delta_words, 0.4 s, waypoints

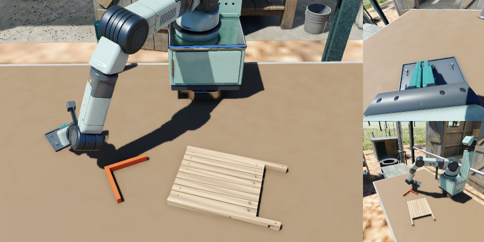R -392 893 951, -53 48 69, 79 0 61, 6. Camera 915, 0 67 74, 100 0 0

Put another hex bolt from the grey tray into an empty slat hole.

R right 19 up 26 near 5 tipnear 2 ccw 1 tipright 2 close 6
